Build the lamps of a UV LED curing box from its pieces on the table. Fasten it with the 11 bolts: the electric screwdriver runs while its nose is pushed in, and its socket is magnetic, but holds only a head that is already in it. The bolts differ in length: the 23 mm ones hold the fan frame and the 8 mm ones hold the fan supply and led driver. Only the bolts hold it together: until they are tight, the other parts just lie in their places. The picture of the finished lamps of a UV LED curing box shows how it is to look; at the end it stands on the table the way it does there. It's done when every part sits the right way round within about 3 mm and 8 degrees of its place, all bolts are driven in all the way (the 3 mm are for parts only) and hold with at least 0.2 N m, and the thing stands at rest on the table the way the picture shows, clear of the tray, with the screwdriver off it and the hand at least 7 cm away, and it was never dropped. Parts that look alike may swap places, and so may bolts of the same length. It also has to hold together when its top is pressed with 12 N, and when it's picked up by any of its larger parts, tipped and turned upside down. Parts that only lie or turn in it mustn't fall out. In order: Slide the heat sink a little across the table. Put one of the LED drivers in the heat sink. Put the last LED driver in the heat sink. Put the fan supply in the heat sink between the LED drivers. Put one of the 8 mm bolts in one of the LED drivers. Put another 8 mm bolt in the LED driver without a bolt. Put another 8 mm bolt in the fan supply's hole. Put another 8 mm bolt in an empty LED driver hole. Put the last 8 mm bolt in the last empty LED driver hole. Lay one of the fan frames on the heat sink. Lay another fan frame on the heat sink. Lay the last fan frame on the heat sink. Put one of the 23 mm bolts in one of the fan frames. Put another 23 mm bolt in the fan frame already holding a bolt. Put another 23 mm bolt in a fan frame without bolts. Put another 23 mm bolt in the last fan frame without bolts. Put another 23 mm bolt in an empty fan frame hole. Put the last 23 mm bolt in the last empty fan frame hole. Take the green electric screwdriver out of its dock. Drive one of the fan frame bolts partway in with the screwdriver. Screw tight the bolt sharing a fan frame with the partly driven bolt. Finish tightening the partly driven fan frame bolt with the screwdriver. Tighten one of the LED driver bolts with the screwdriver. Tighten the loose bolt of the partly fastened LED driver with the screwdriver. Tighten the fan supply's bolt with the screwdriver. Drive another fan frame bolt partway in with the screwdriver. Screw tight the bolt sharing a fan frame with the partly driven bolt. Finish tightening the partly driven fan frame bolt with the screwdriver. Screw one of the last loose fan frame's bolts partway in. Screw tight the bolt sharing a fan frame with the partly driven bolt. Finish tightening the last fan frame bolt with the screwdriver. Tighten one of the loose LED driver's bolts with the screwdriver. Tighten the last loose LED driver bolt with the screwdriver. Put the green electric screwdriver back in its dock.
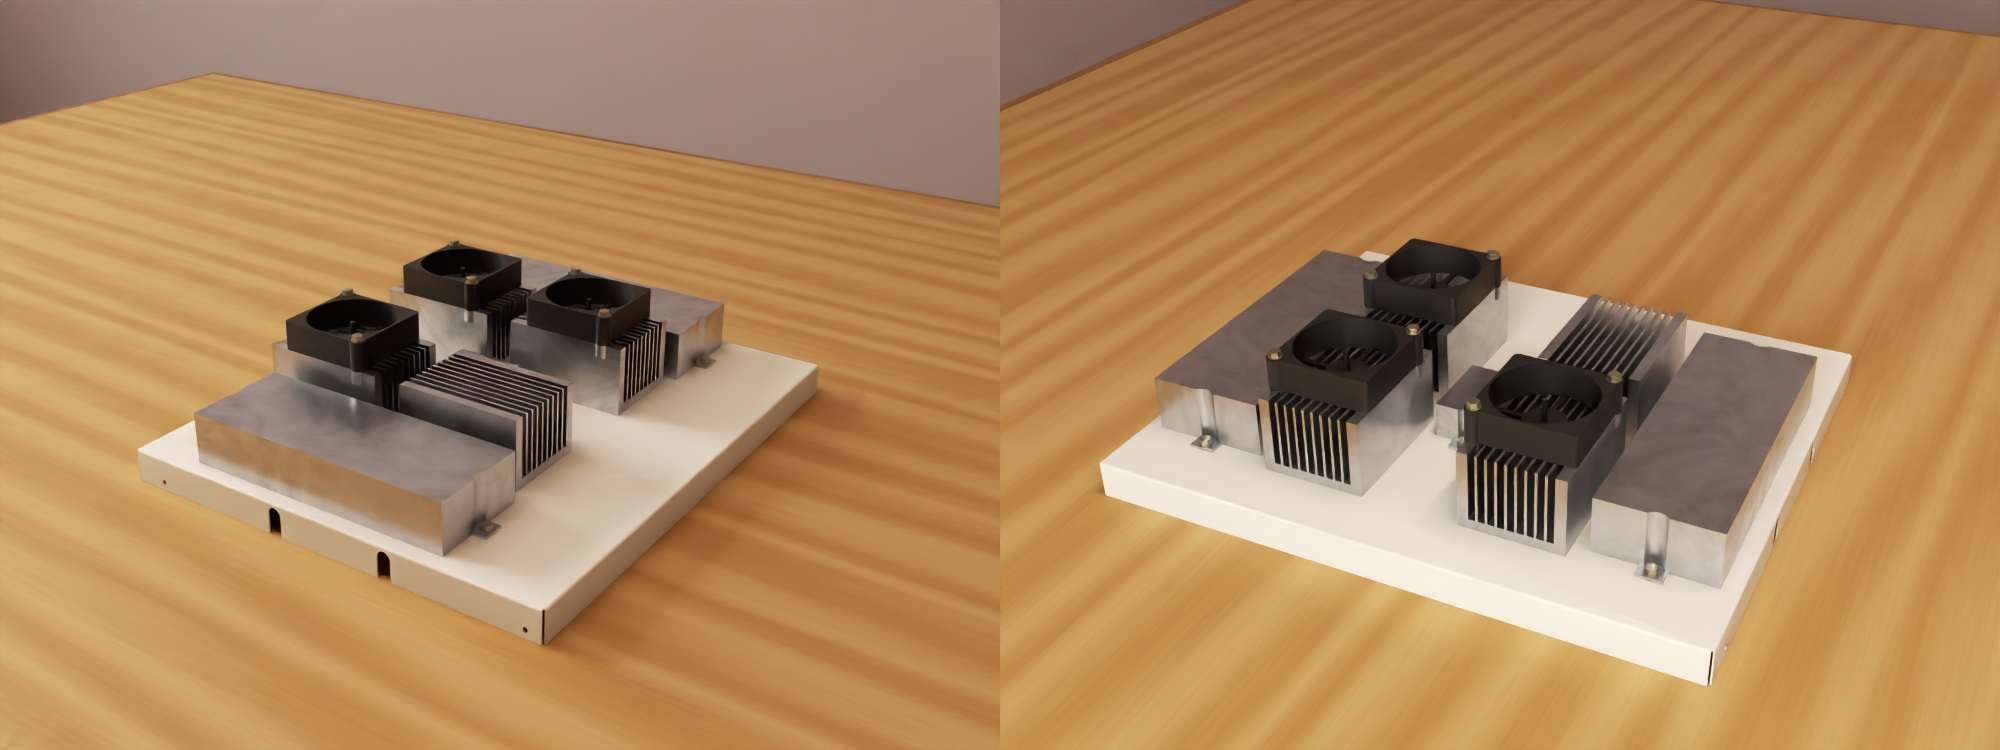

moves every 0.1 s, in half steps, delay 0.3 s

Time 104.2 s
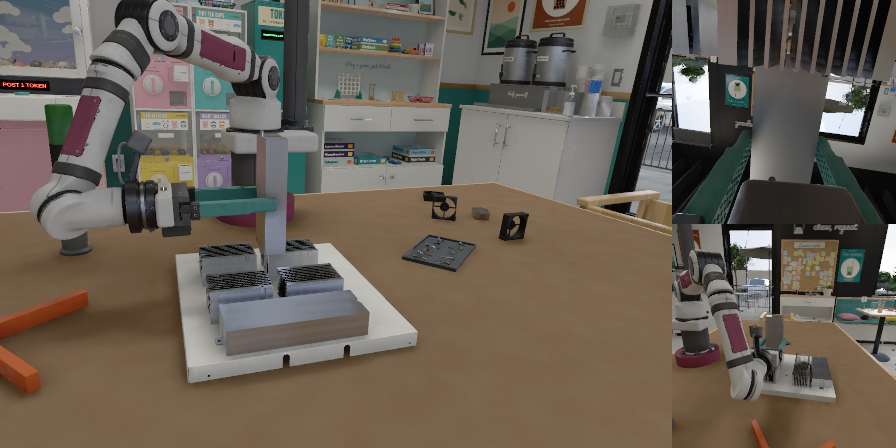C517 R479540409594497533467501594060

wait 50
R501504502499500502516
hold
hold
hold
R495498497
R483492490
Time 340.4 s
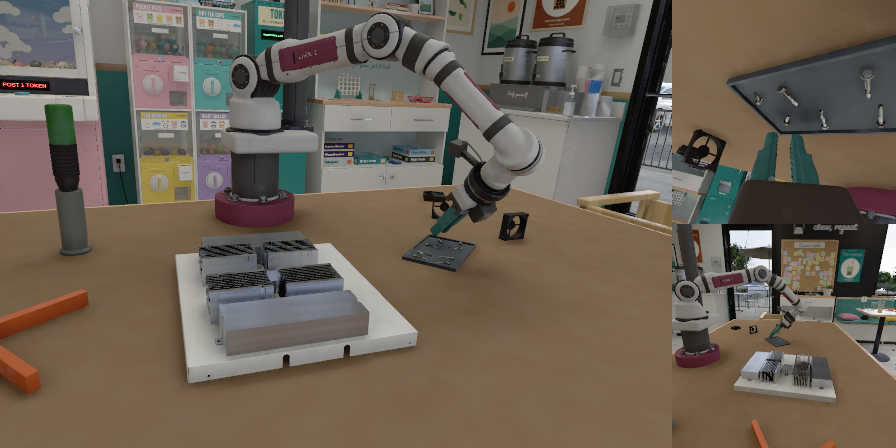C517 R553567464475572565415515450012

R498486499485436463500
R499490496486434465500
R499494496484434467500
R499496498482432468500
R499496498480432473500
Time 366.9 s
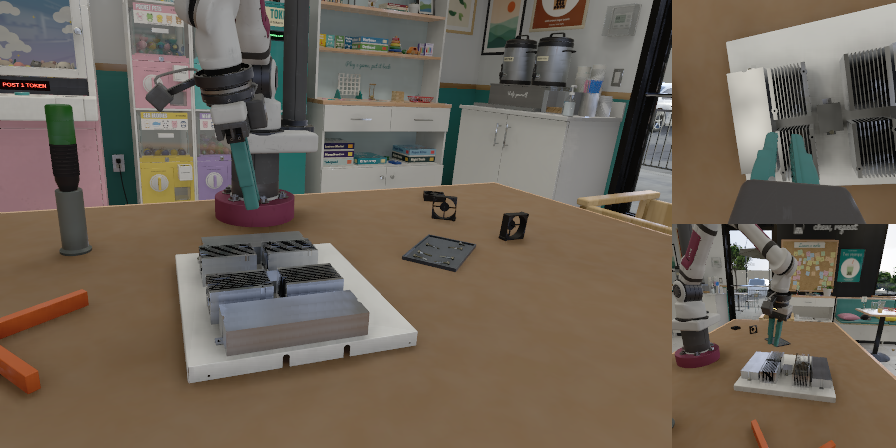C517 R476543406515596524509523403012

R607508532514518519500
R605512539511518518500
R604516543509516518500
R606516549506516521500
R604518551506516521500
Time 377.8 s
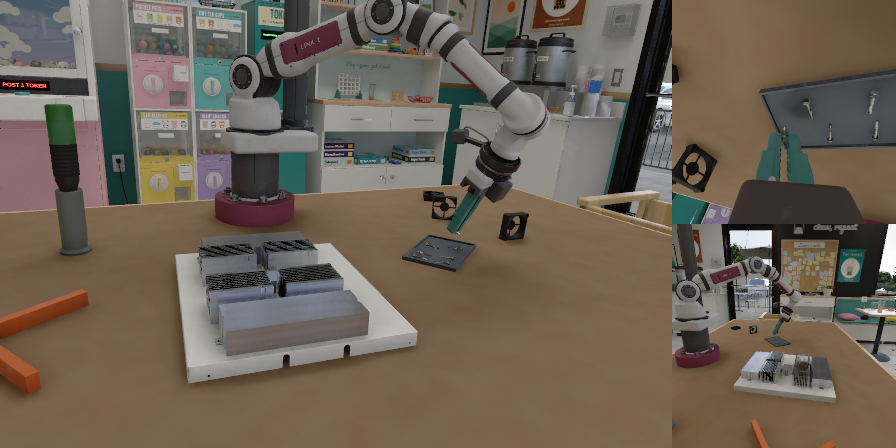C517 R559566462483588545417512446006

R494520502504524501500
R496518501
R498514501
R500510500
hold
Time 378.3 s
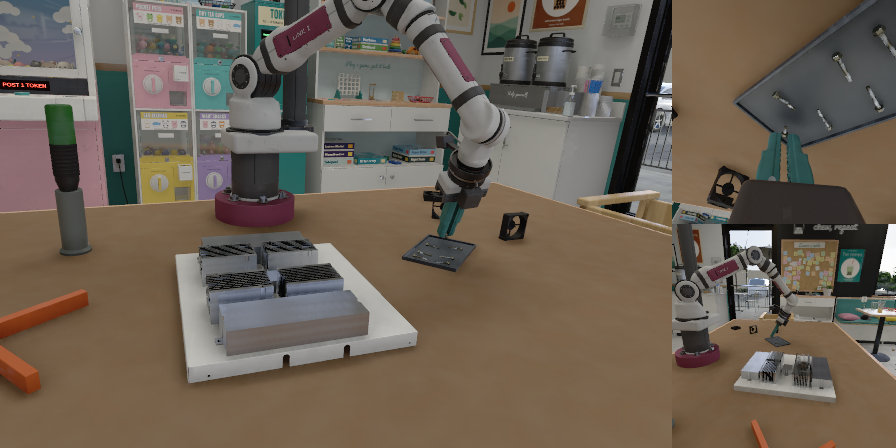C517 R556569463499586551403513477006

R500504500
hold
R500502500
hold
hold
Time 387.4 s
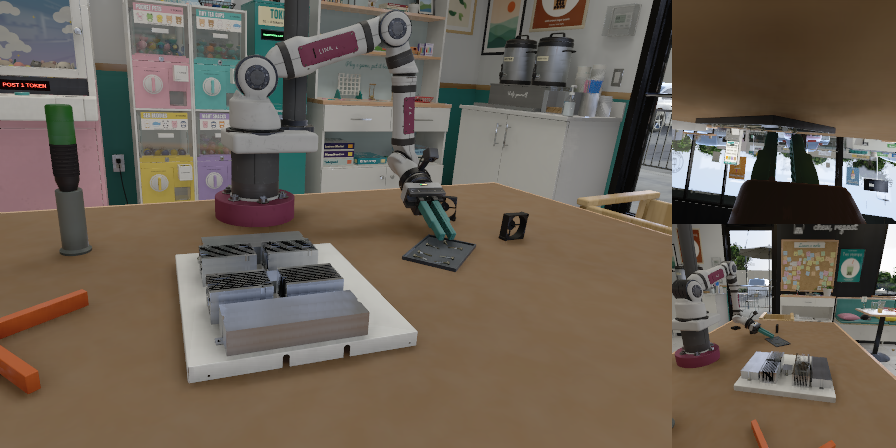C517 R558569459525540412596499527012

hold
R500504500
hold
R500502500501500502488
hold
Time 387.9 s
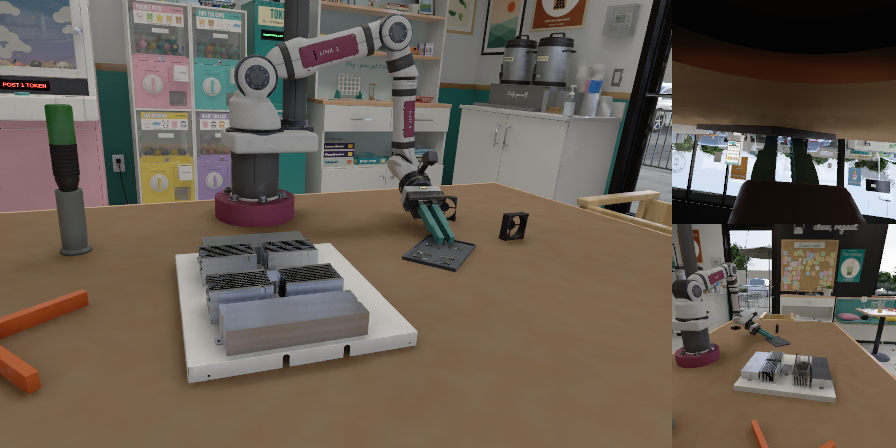C517 R558571459524540412597499526012

hold
hold
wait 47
R499488498
R498470494502500499500
R496454478506506500500
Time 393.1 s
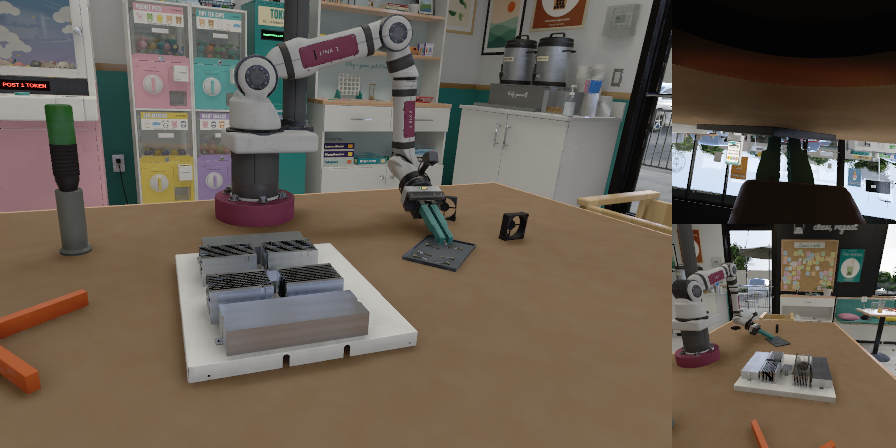C517 R558571459524540412597500526006

R492446459513512501500
R487444433519520501500
R482446416523524500500
R473454406525526499500
R465462406526528497500
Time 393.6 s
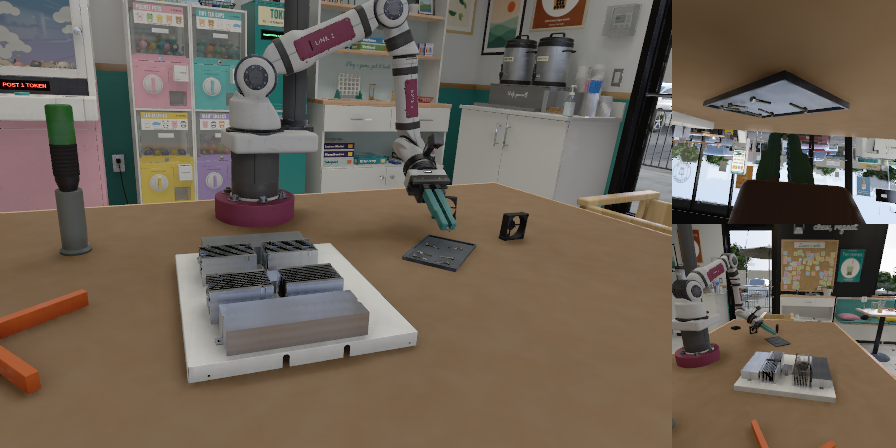C517 R557561453519547414598498521006

R458470410526528497500
R455476415526528495500
R451482416527530494500
R449486415527530494500
R446488412527528492500
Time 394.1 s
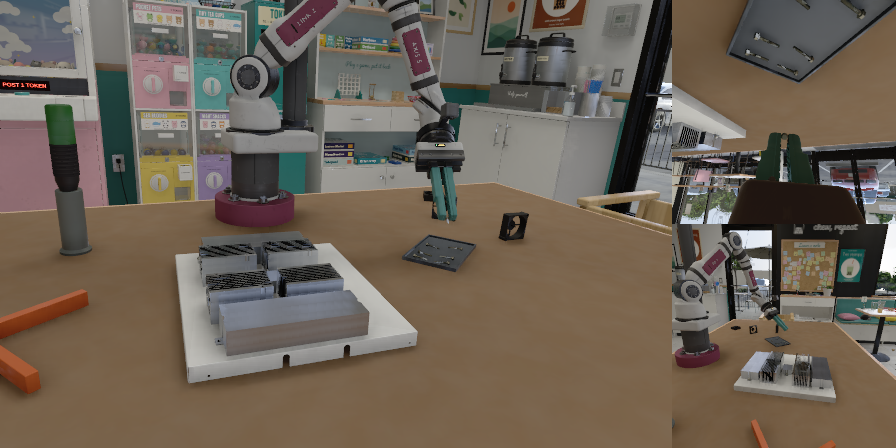C517 R549551429501566425600494497006

R441492411524528491500
R440492413524530491500
R441492417524530491500
R436496421524528489500
R429502425524528489500
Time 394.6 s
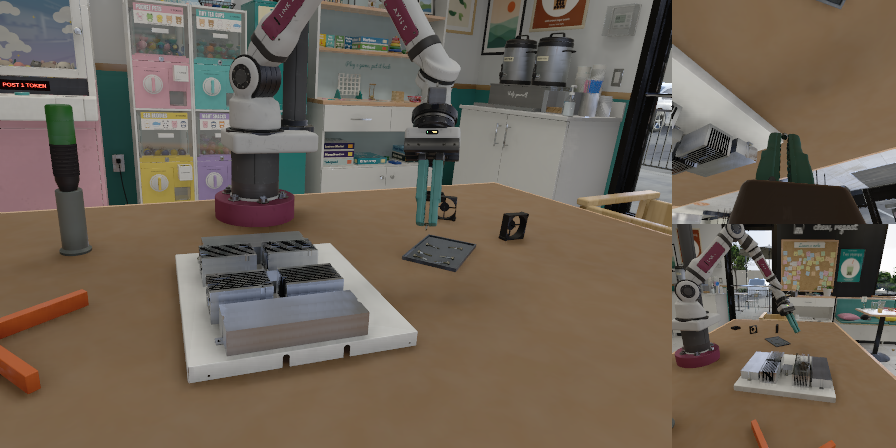C517 R534548407490583445595491470006

R427504427523528487500
R428504431521530488500
R425506434521530488500
R422508437521528486500
R418512440520528484500
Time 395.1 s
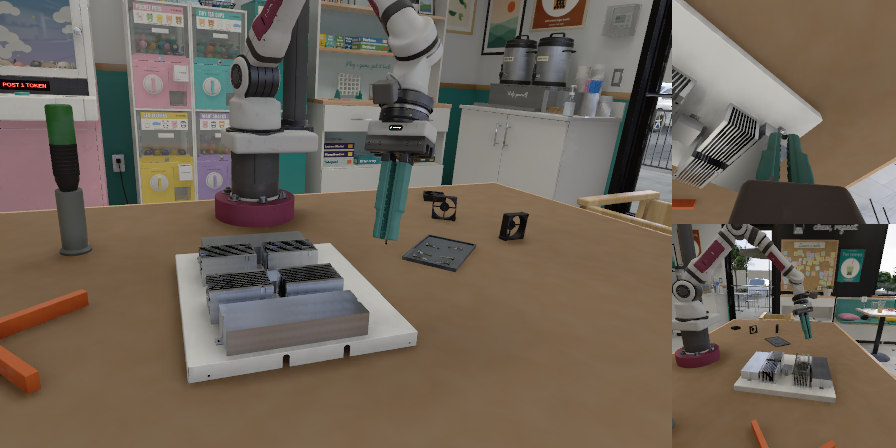C517 R516548386489594468583491445006

R415514443520528484500
R414518448520528484500
R413520450518528482500
R412524453518528482500
R415526456516528483500
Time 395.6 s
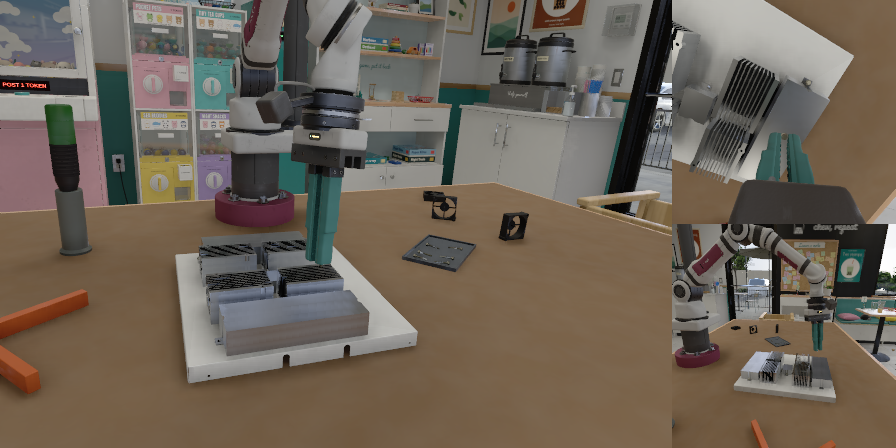C517 R495551371497599489565494424006

R421530464514526484500
R430534472512524484500
R444536481511520487500
R461534488509516489500
R484530494506510492500
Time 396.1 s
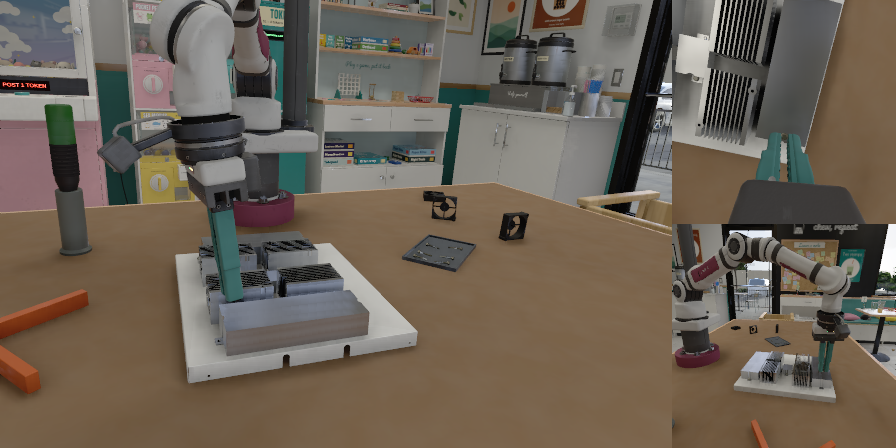C517 R473557360513599504544498410006

R502530499503506495500
R511524503
R512516505500502500500
R509508504
hold
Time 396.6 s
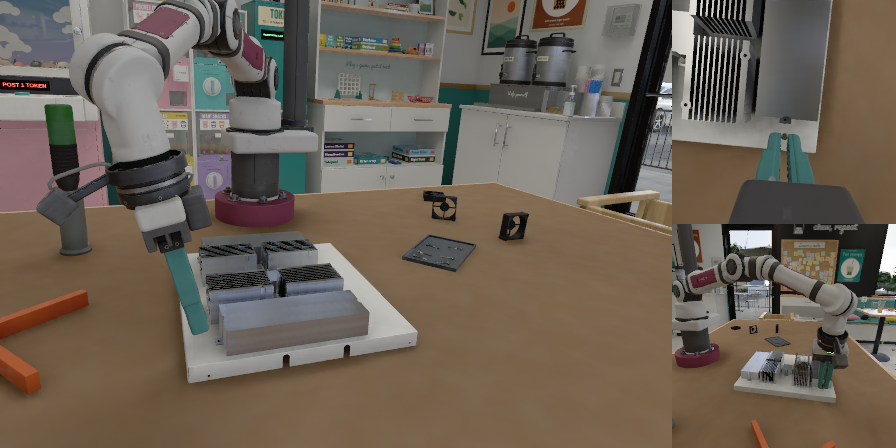C517 R467566358521597508534501406006

hold
hold
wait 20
R504502501
hold
R505502503
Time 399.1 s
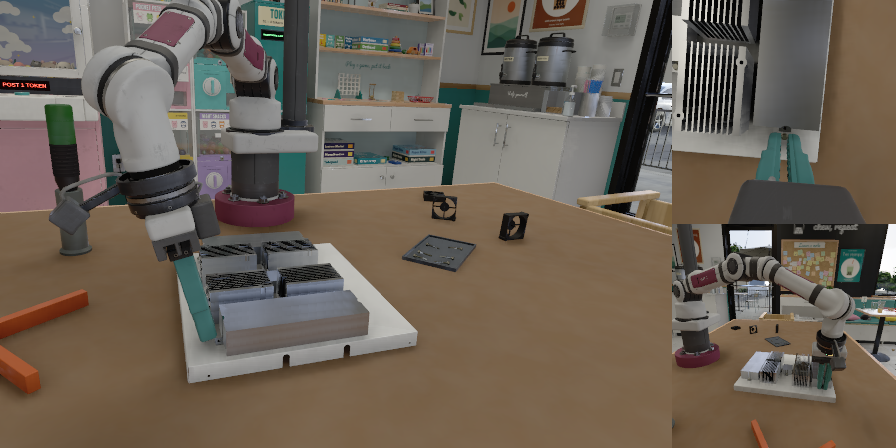C517 R468567359521597508534501406006

R503502503
R502502501
R500502500
R500504500
hold
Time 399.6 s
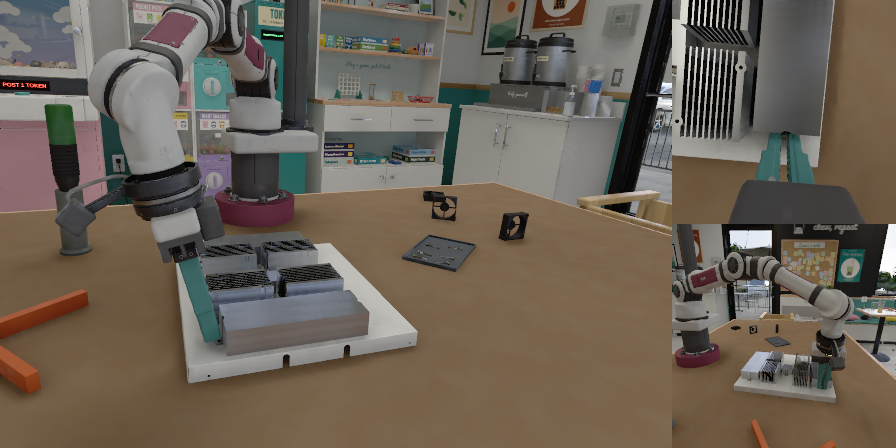C517 R470568359521597508534501406006

R502502499
R502502499
R502504499
hold
R500504500
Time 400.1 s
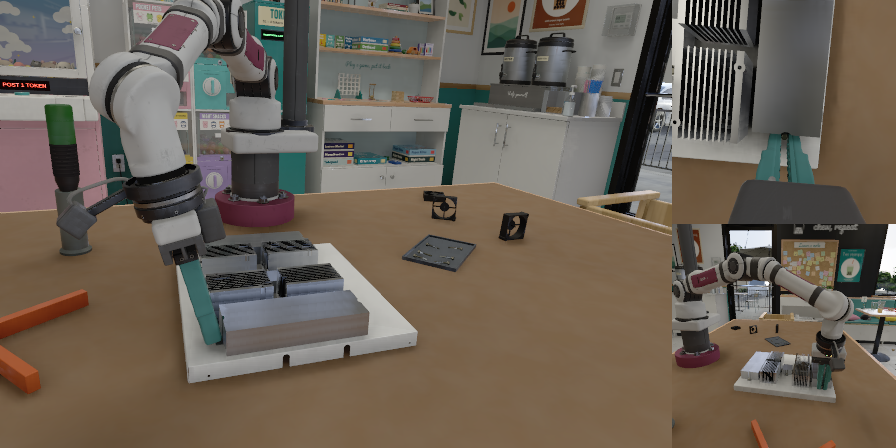C517 R470568359521597508534501406006

hold
hold
hold
hold
hold
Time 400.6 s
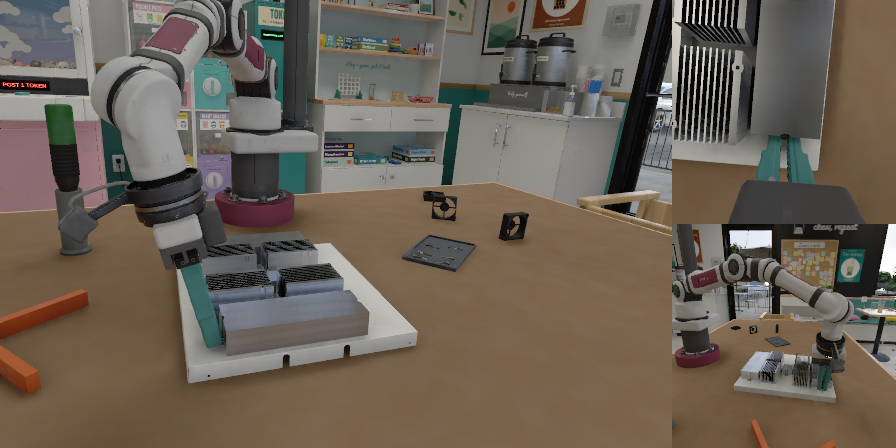C517 R470569359521597508534501406006

hold
hold
hold
hold
hold
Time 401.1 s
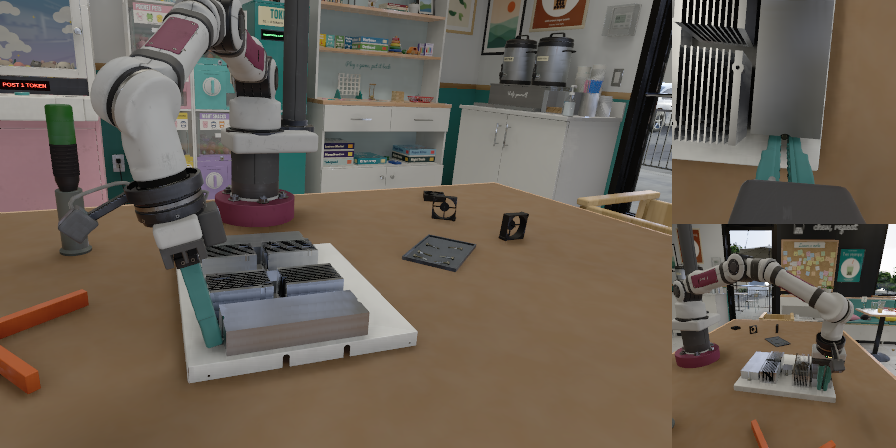C517 R470569359521597508534501406006

hold
hold
hold
hold
hold
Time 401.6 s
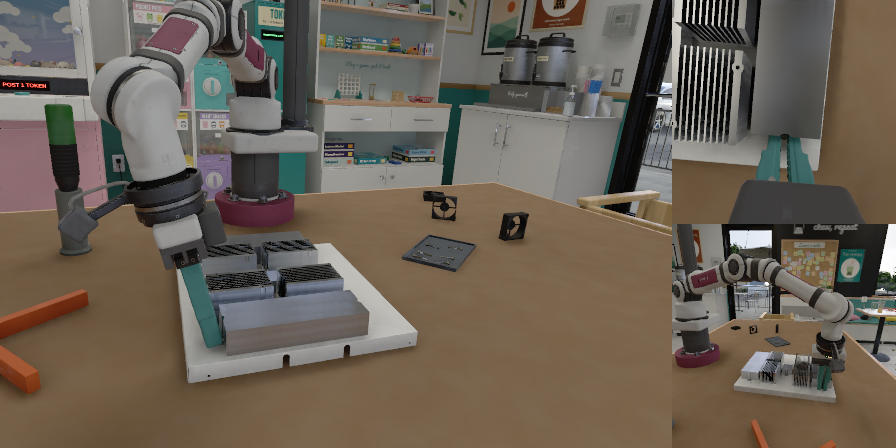C517 R470569359521597508534501406006

hold
hold
hold
hold
hold
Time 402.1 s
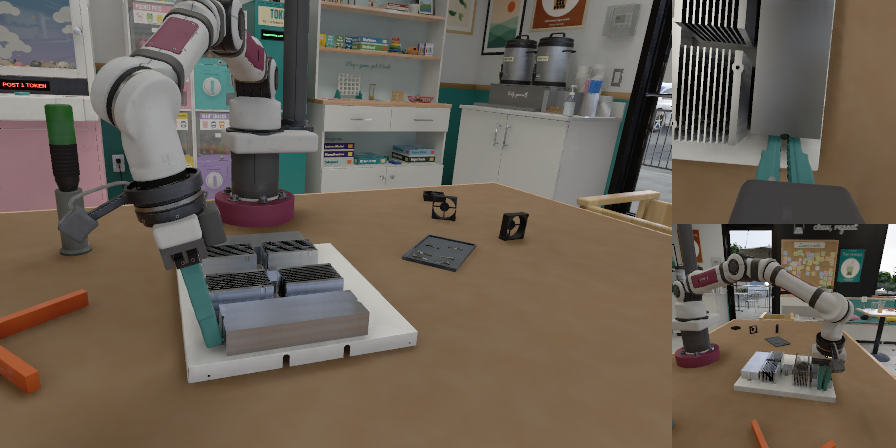C517 R470569359521597508534501406006

hold
hold
hold
hold
hold
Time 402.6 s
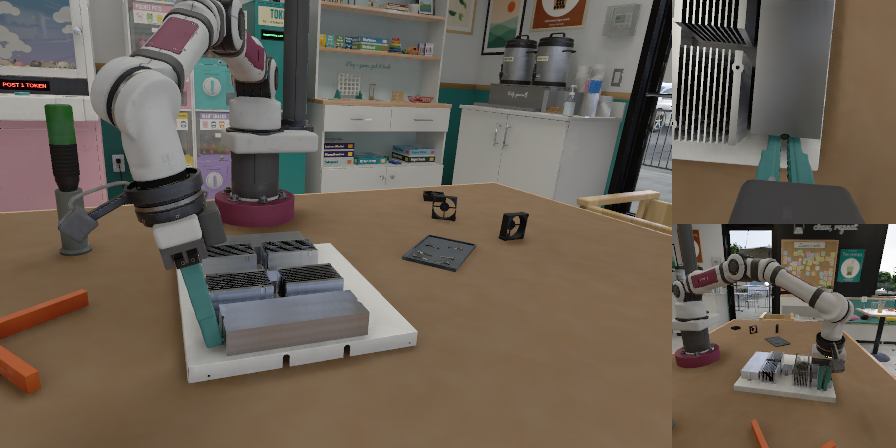C517 R470569359521597508534501406006

hold
hold
hold
hold
hold
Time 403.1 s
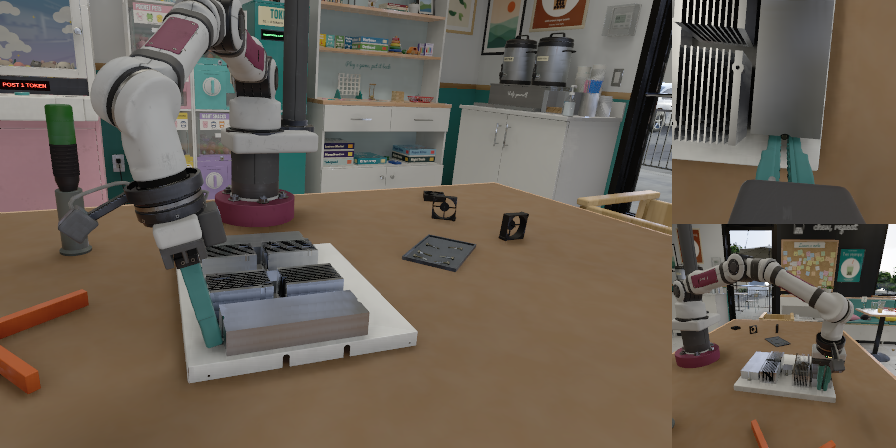C517 R470569359521597508534501406006

hold
hold
hold
hold
hold
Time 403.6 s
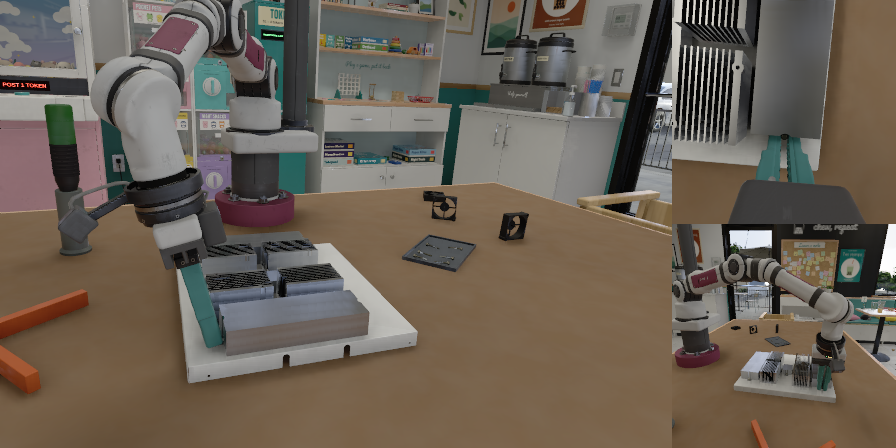C517 R470569359521597508534501406006

hold
hold
hold
hold
hold
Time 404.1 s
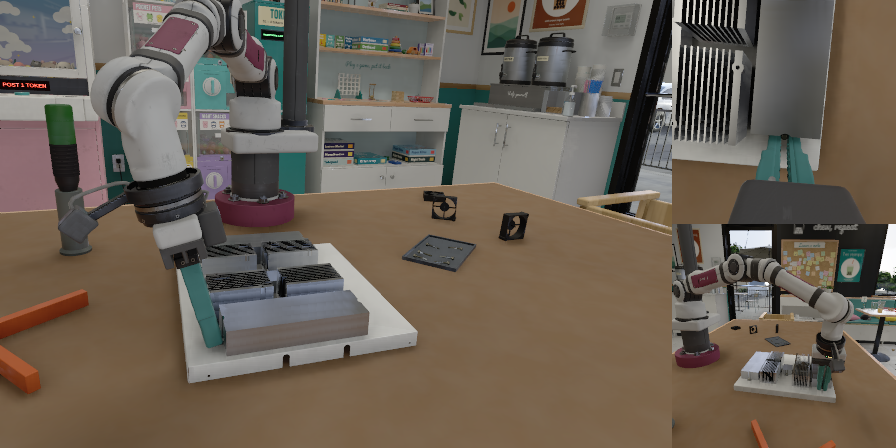C517 R470569359521597508534501406006

hold
hold
hold
hold
hold
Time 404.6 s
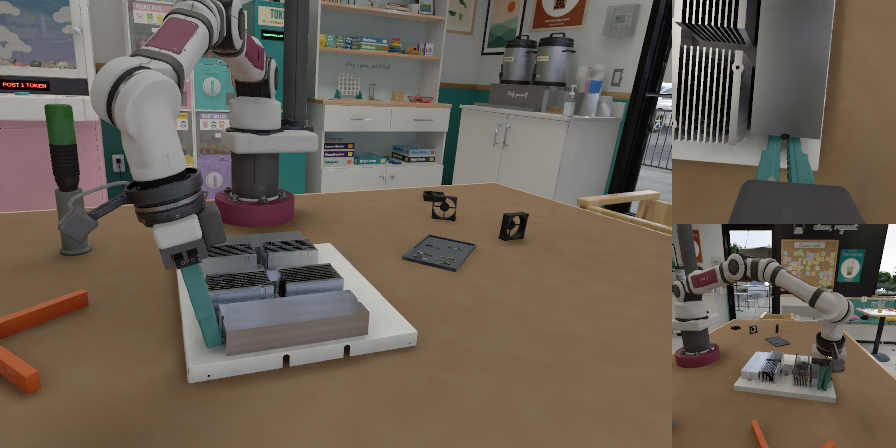C517 R470569359521597508534501406006

hold
hold
hold
hold
hold
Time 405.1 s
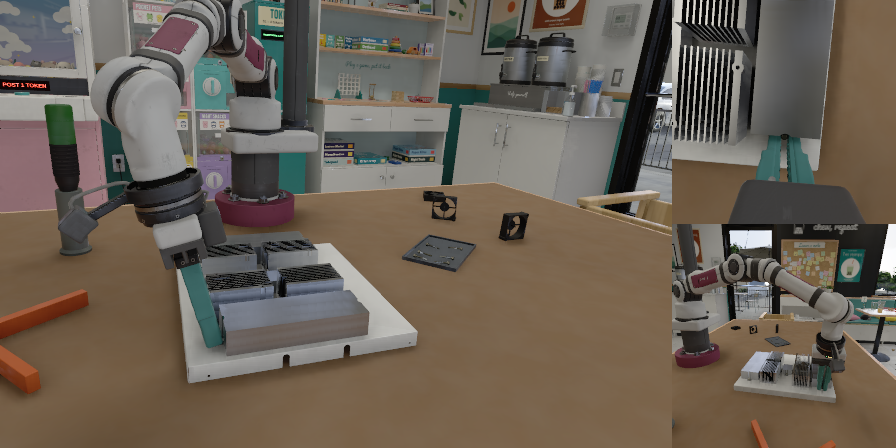C517 R470569359521597508534501406006

hold
hold
hold
hold
hold
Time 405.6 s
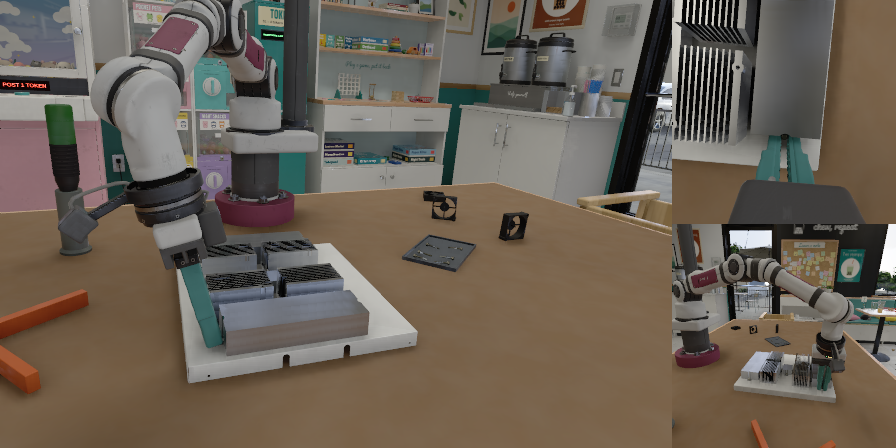C517 R470569359521597508534501406006

R498500501500500500514
R498500501500500500506
hold
hold
R499498498
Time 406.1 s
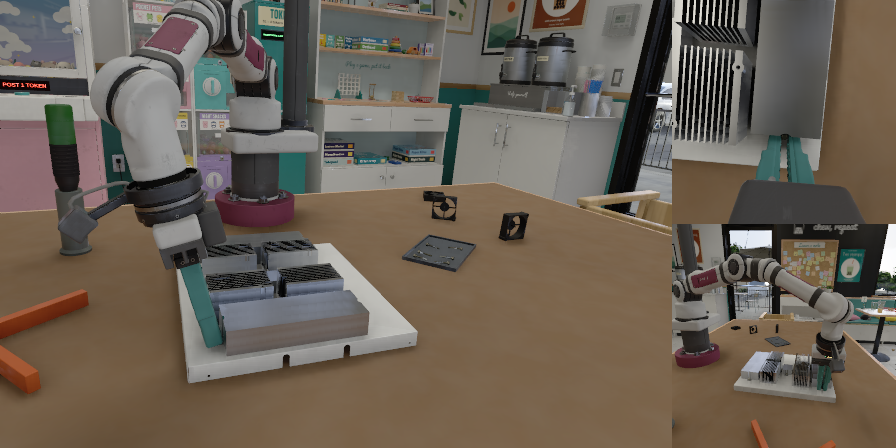C517 R470569359521597508534501406007

R495484495
R488466495
R488444493501502502500
R495430491501506504500
R515426496502510506500
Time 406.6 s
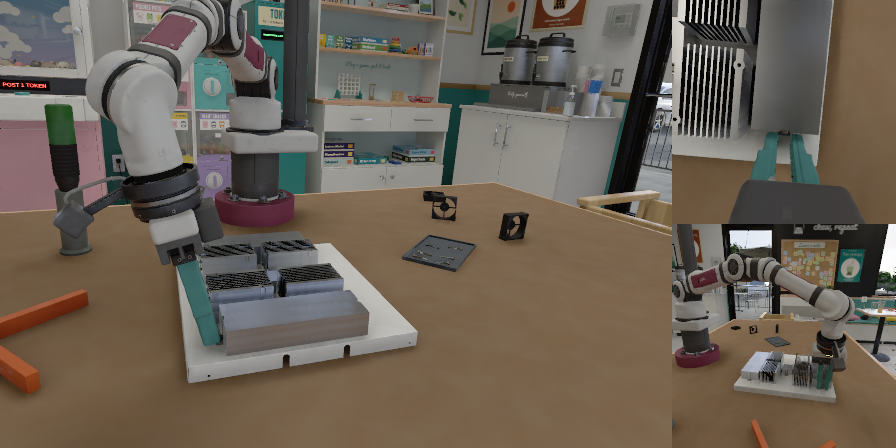C517 R469567359521597508534501406012

R537428504502514508540
R560434512501518512540
R576442518502522514540
R586454523499524513540
R591464528499524513535
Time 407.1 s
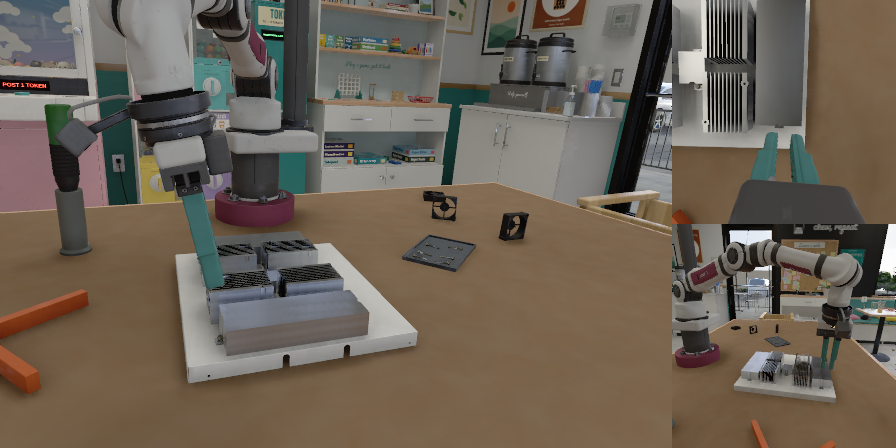C517 R472549358517598507526503403013

R595470535497524511500
R596474539496524509500
R598478545494524508500
R598482551494522508500
R594484558493522506500
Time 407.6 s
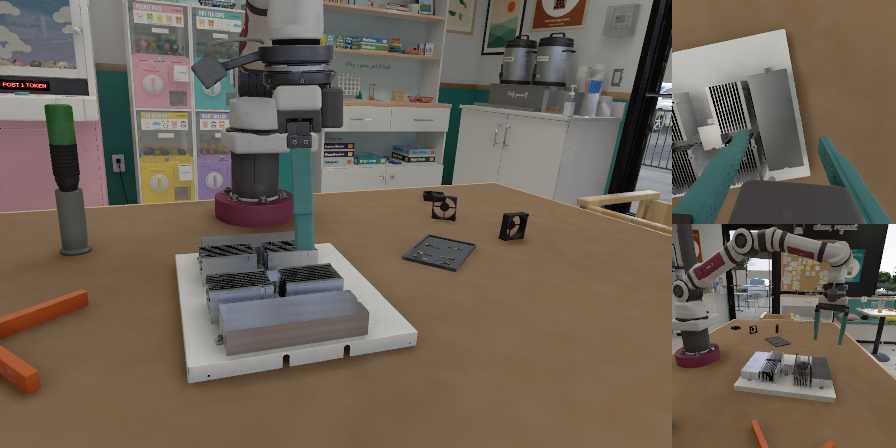C517 R498538366505600502502502400068

R591488563493524506500
R588492566493524504500
R588494566490524503500
R586492567490522501500
R581492566490522501500
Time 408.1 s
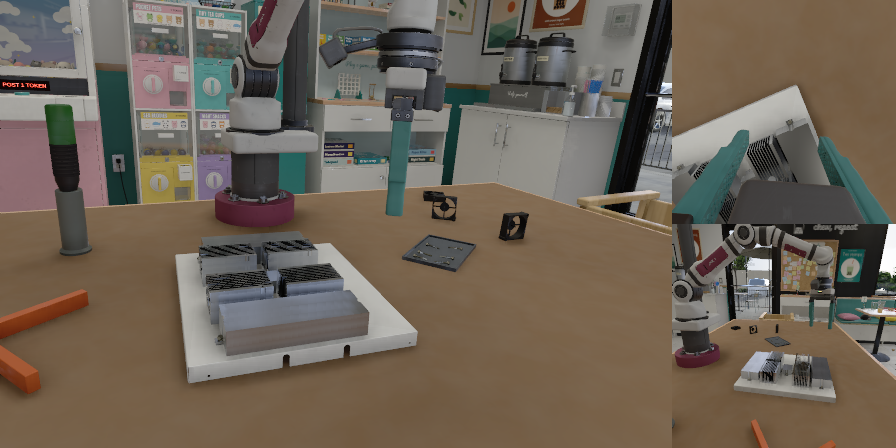C517 R520534380499600495483495402068

R579496571491522498500
R580498575491522496500
R577500580488522495500
R573500581488522495500
R570502584490522493500
